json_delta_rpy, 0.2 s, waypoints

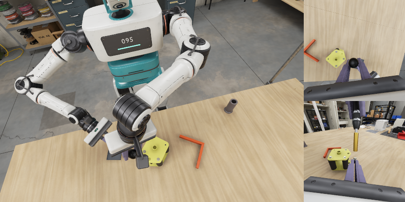R 499 -129 144, 63 63 -45, 67 -74 -10, 5. L 565 -68 296, 3 -24 -97, 28 -93 24, 29. Base. Camera 712 31 799, -56 2 -83, 19 98 -11

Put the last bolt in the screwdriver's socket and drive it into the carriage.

{"right": {"position": {"x": 7.2, "y": 3.4, "z": 9.1}, "rotation": {"roll": 0.9, "pitch": -7.7, "yaw": 2.1}, "grip": 0.00}, "left": {"position": {"x": 0.3, "y": 0.0, "z": 1.3}, "rotation": {"roll": 0.2, "pitch": -0.5, "yaw": 0.0}, "grip": 0.15}, "base": {"forward": 0.0, "left": -0.1, "turn_left": 0.0}}
